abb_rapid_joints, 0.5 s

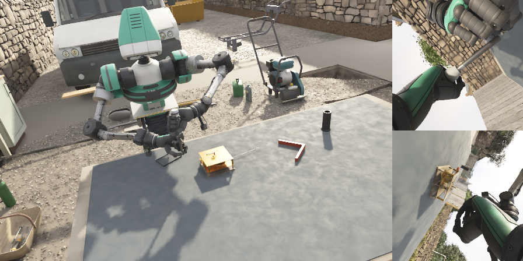R joints 54 29 -56 91 80 -22 -110, 636 43 889, 91 33 -27, -34 94 0, 0, tips 18 41 106, 19 54 108, 7 44 70, -10 41 63, -22 39 57. L joints 113 38 -117 85 47 24 -41, 692 17 1041, 91 -41 -2, 41 91 6, 0, tips 35 -66 102, 20 -38 68, 6 -37 68, -9 -32 64, -22 -31 61. Torso joints 202. Base. Camera 1677 -82 1563, -86 17 -47, 26 95 -14
T_ROB_R: MoveAbsJ [54.5,29.3,-55.7,90.9,80.4,-21.8,-110.4], vmax, fine, tool0;
T_ROB_R: g_MoveTo 0.0;
T_ROB_R: Set_thumb [17.6,40.9,106.0];
T_ROB_R: Set_index [18.8,53.8,107.8];
T_ROB_R: Set_middle [6.6,43.6,70.5];
T_ROB_R: Set_ring [-9.7,40.6,62.8];
T_ROB_R: Set_little [-21.7,39.2,57.3];
T_ROB_L: MoveAbsJ [112.8,38.2,-116.5,84.5,47.3,23.6,-40.7], vmax, fine, tool0;
T_ROB_L: g_MoveTo 0.0;
T_ROB_L: Set_thumb [35.1,-65.5,101.5];
T_ROB_L: Set_index [19.8,-37.9,68.3];
T_ROB_L: Set_middle [5.9,-36.5,68.1];
T_ROB_L: Set_ring [-9.1,-32.0,63.6];
T_ROB_L: Set_little [-21.8,-30.8,61.0];
Set_torso [202.0];
Set_base [0.0,0.0,0.0];

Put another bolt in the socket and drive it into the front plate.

T_ROB_R: MoveAbsJ [54.5,29.3,-55.7,91.0,80.4,-21.8,-110.4], vmax, fine, tool0;
T_ROB_R: Set_thumb [17.8,42.1,104.7];
T_ROB_R: Set_index [18.9,52.7,107.3];
T_ROB_R: Set_middle [6.5,43.9,70.2];
T_ROB_R: Set_ring [-9.8,40.5,62.1];
T_ROB_R: Set_little [-21.5,39.2,57.4];
T_ROB_L: MoveAbsJ [116.5,30.4,-125.6,72.0,37.5,44.9,-26.4], vmax, fine, tool0;
T_ROB_L: Set_thumb [34.0,-69.4,99.0];
T_ROB_L: Set_index [20.8,-43.9,56.3];
T_ROB_L: Set_middle [5.9,-43.5,57.1];
T_ROB_L: Set_ring [-10.3,-41.1,53.8];
T_ROB_L: Set_little [-22.6,-41.7,48.0];
